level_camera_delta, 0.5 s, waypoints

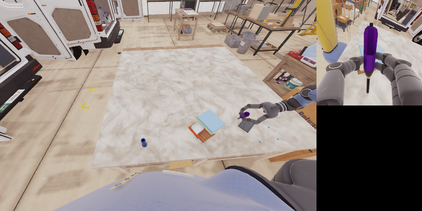R 596 628 404, -86 51 0, -17 -28 94, 23, tips 0 -23 176, 15 22 178, -15 23 177. Base. Head -4 51. Camera 949, -1 78 62, 100 1 0

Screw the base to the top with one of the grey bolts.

R336434476464480535486t500528488i500477491m500478491 B500500500
